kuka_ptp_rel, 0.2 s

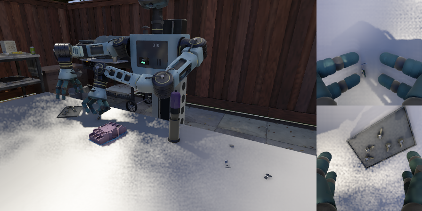R joints 55 78 -53 120 85 -96 29, 401 -331 91, 0 0 -100, 99 17 0, 112, tips 19 -66 131, 19 66 131, -19 66 131, -19 -66 131. L joints 58 -7 -78 85 32 -99 173, 444 -122 25, 41 2 -91, 5 -100 0, 25, tips 19 21 109, 19 -21 109, -19 -21 109, -19 21 109. Torso joints 590. Base. Camera 1003 543 375, -82 -46 -34, -49 87 1

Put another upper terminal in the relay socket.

L: PTP_REL {A1 -0.02, A2 -0.11, A3 0.03, A4 -0.25, A5 -0.07, A6 0.11, A7 -0.10}
L: GRIP(25.2)
